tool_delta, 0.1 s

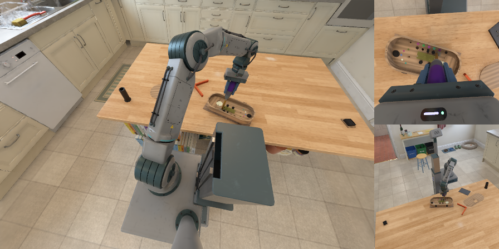R 242 509 539, -12 97 -21, -98 -9 17, 34. Base. Head -80 58. Camera 668, 0 85 53, 100 0 0

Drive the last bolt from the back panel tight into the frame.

R500500498500500500490 B500500500 E501500
